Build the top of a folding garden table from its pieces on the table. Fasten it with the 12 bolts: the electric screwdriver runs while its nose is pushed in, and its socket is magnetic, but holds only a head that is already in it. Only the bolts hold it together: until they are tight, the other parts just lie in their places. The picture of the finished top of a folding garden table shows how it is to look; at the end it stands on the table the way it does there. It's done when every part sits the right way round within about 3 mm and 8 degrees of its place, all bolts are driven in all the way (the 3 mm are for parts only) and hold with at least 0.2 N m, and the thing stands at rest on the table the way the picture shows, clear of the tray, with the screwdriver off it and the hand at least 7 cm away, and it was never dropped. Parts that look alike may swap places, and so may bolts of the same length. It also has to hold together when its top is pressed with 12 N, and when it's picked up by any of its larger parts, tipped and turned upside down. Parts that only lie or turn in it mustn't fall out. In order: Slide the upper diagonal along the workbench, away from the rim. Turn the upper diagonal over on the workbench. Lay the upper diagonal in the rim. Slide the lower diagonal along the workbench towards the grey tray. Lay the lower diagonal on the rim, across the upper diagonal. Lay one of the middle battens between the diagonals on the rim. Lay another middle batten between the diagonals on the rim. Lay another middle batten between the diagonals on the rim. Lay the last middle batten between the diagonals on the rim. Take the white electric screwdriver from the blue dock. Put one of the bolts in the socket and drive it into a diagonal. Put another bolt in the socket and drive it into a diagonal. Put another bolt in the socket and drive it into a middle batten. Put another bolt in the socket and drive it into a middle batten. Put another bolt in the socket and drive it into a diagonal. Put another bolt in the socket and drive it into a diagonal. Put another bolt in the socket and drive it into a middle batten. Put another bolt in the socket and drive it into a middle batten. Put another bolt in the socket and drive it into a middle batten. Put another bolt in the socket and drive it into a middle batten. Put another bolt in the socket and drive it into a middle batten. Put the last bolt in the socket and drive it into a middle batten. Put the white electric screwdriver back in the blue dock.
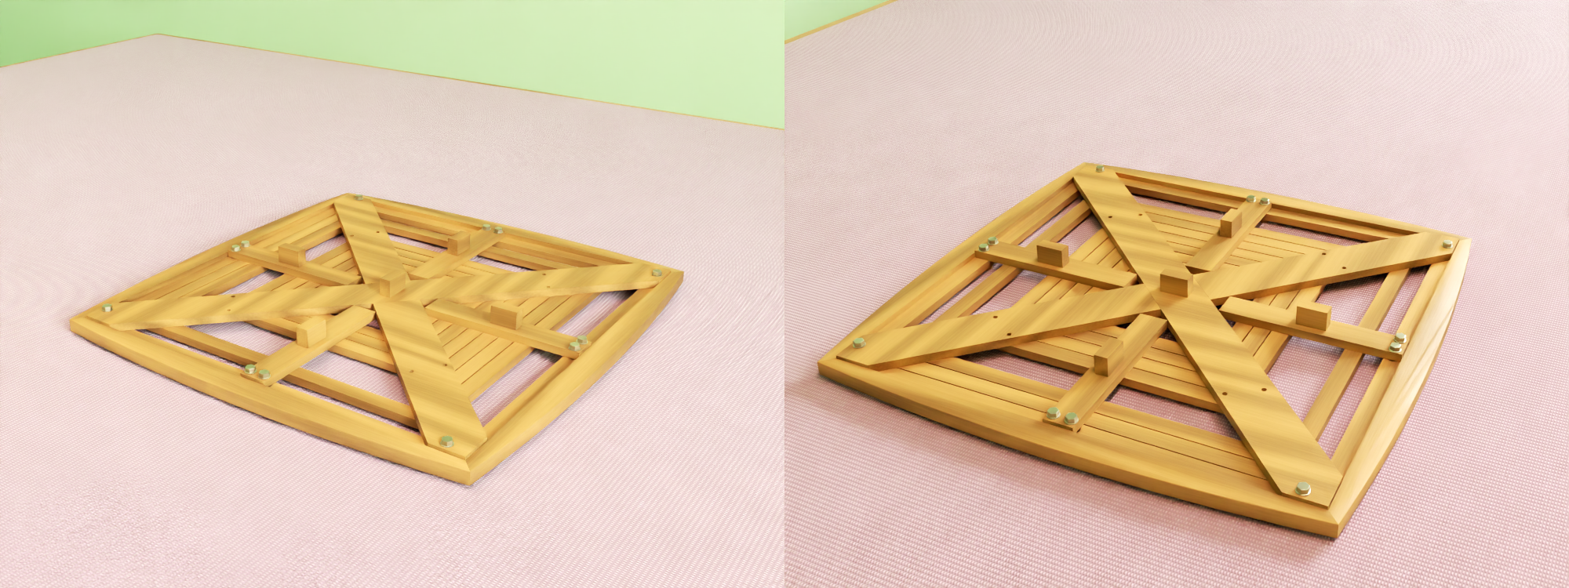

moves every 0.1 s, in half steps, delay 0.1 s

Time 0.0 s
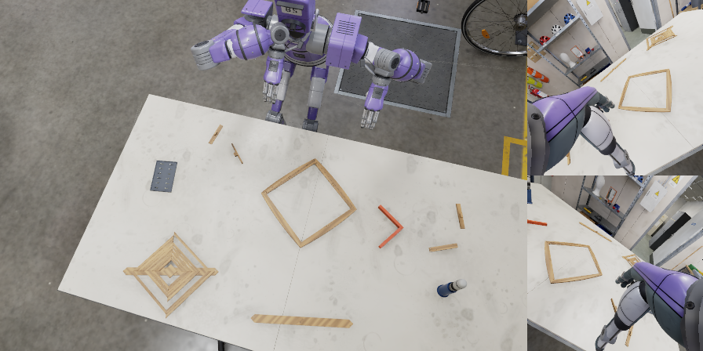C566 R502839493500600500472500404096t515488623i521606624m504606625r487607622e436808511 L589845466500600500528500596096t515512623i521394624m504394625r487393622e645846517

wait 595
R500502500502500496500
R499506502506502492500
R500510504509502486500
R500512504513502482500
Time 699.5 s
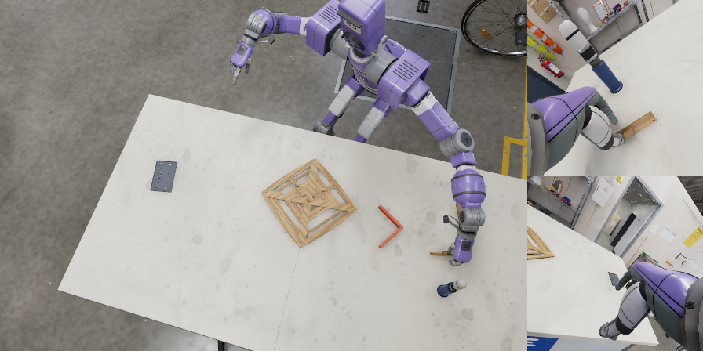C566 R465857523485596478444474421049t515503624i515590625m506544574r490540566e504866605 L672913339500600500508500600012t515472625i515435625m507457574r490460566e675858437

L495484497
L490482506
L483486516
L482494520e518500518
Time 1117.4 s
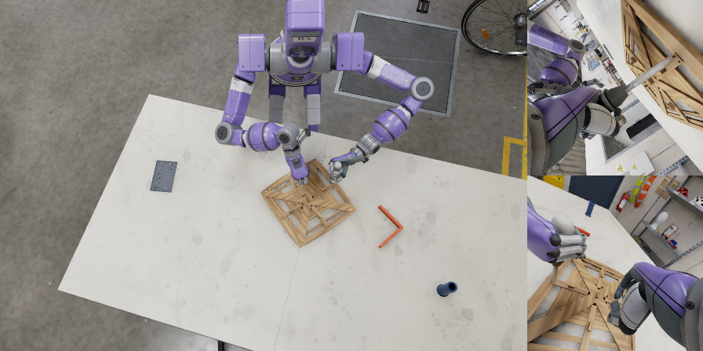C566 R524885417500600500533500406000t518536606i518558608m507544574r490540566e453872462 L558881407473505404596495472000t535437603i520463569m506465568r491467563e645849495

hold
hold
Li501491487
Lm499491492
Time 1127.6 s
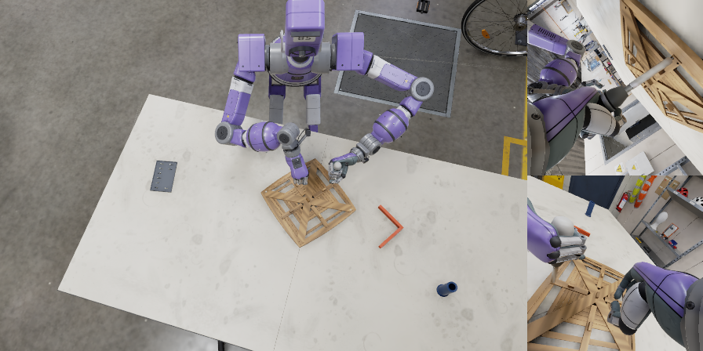C566 R524885417500600500533500406000t518536606i518558608m507544574r490540566e453872462 L558882407472505404596495472000t535437603i520463569m506465568r491467563e645849494

L500508500
hold
hold
hold
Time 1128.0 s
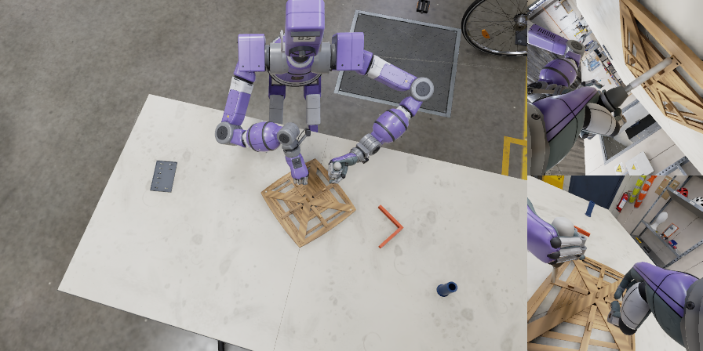C566 R524885417500600500533500406000t518536606i518558608m507544574r490540566e453872462 L558882407473505404596495472000t535437603i520463569m506464568r491467563e645850494

hold
Lr499492491
hold
Lm499491492
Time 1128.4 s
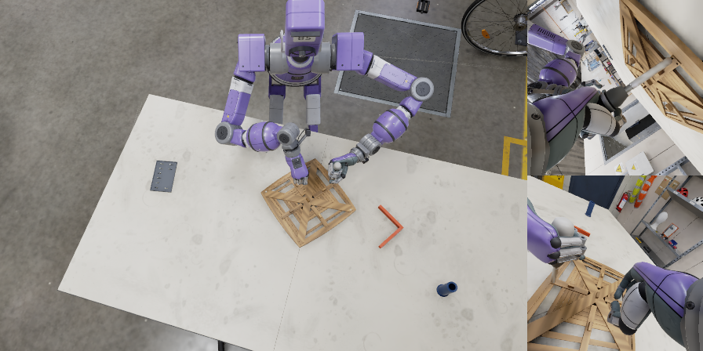C566 R524885417500600500533500406000t518536606i518558608m507544574r490540566e453872462 L558882407473505404596495472000t535437603i520463569m506465568r491467563e645850494

hold
hold
hold
hold
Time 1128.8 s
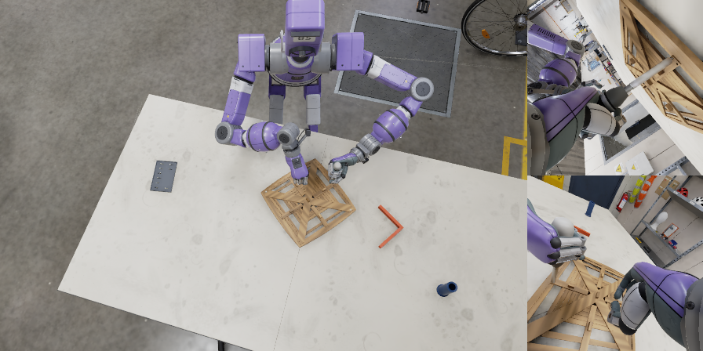C566 R524885417500600500533500406000t518536606i518558608m507544574r490540566e453872462 L558882407473505404596495472000t535437603i520463569m505465568r491467562e645850494

hold
Lm500491491e500496496
hold
L502506501m501491491
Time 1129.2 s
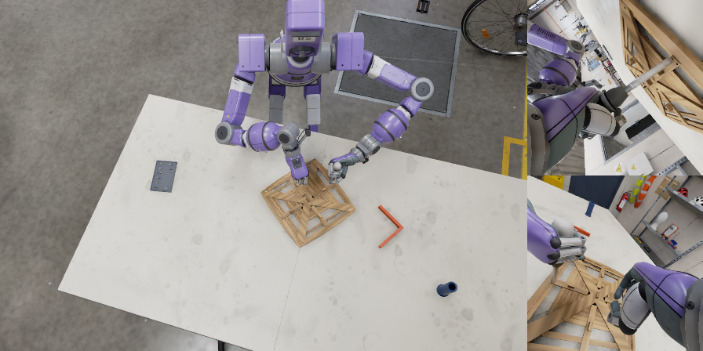C566 R524885417500600500533500406000t518536606i518558608m507544574r490540566e453872461 L558882407473505404596495472000t535437603i520463569m505465568r491467562e645849494

Li502490488
hold
hold
Lm500491492r499491492
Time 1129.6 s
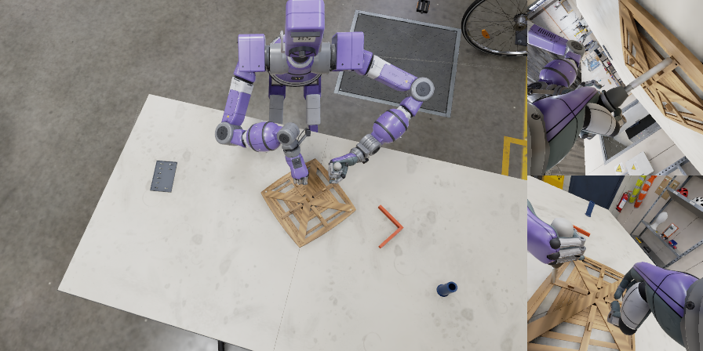C566 R524885417500600500533500406000t518536606i518558608m507544574r490540566e453872461 L558882407473505404596495472000t535437603i520463569m506465568r491468562e645849494

L500506500
hold
hold
hold
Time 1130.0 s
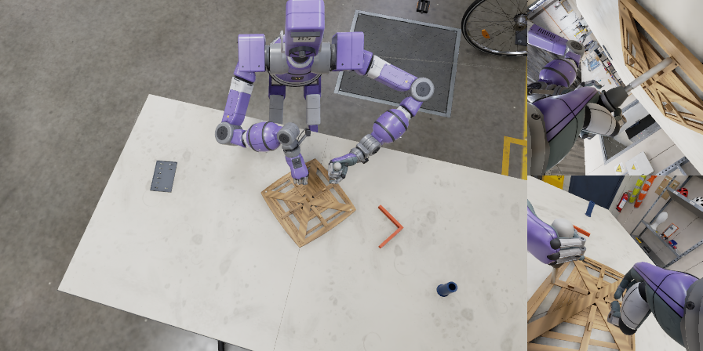C566 R524885417500600500533500406000t518536606i518558608m507544574r490540566e453872461 L558882407473505404596495472000t535437603i520463569m506464568r491467563e645849494

hold
L500506500
hold
hold
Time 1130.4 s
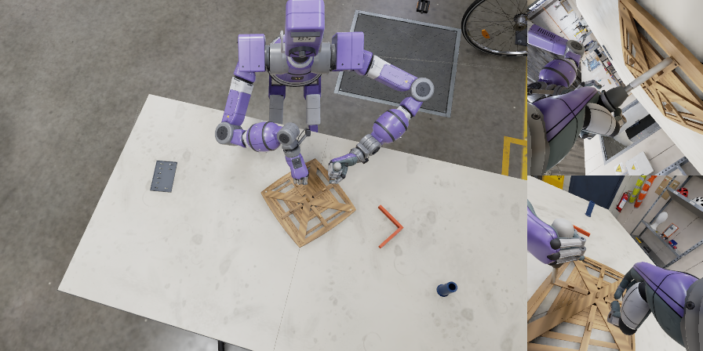C566 R524885417500600500533500406000t518536606i518558608m507544574r490540566e453872461 L558883407473505404596495472000t535437603i520463569m506464568r491467563e645849494

hold
Lr500491491
L502506501
hold
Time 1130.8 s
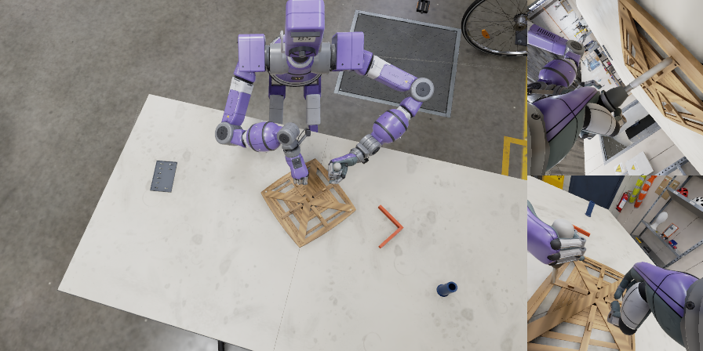C566 R524885417500600500533500406000t518536606i518558608m507544574r490540566e453872461 L558883407473505404596495472000t535437603i520463569m506464568r491467563e645849494

hold
Li501490488
L500506500
hold
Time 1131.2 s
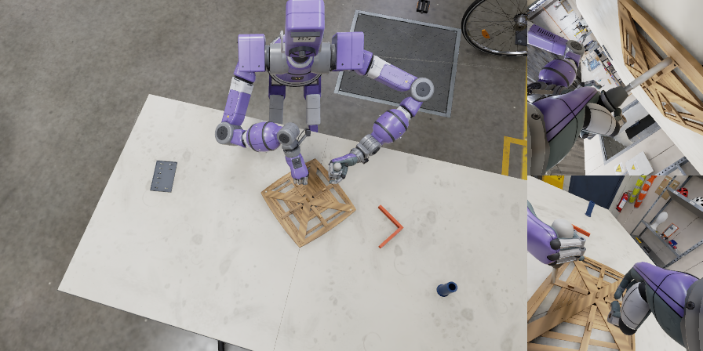C566 R524885417500600500533500406000t518536606i518558608m507544574r490540566e453872461 L558883407473505404596495472000t535437603i520463569m506465568r491467562e645849494

Lr499491492
hold
hold
L500506500
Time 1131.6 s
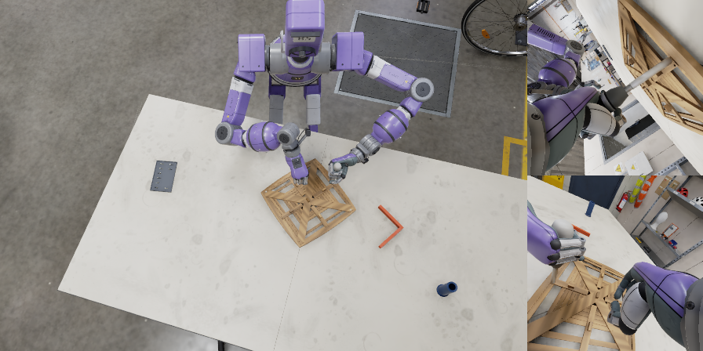C566 R524885417500600500533500406000t518536606i518558608m507544574r490540566e453872461 L558883407473506404596495472000t535437603i520463569m506465568r491467563e645849494

hold
hold
hold
hold
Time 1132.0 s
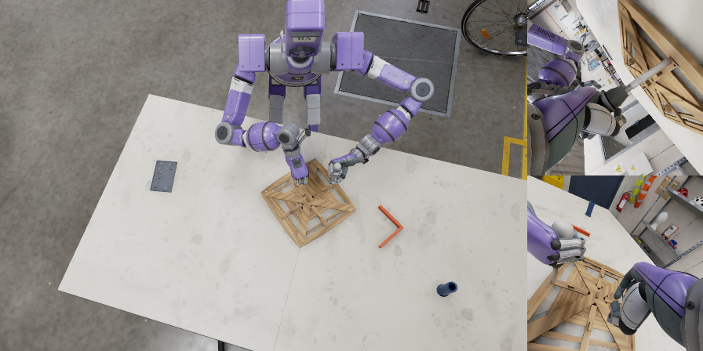C566 R524885417500600500533500406000t518536606i518558608m507544574r490540566e453872461 L558883407473506404596495472000t535437603i520463569m506465568r491467563e645849494

hold
hold
hold
hold
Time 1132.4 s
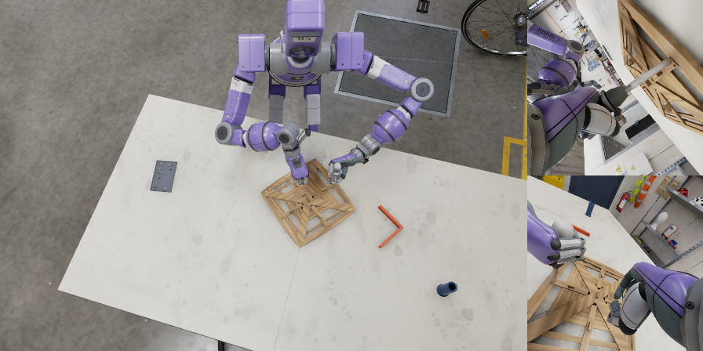C566 R524885417500600500533500406000t518536606i518558608m507544574r490540566e453872461 L558883407473506404596495472000t535437603i520463569m506465568r491467563e645849494

Lm499491492
hold
hold
hold
